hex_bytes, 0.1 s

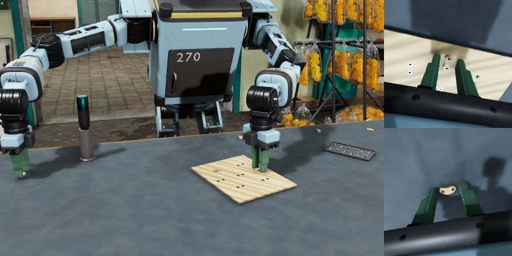R -498 495 1065, 0 100 0, -2 0 100, 39. L 202 493 1088, 2 100 -1, 50 -2 -86, 26. Base. Camera 513, 0 32 95, 100 0 0

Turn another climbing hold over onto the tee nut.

7FD804812800800800A70800800800800800800C28800800800
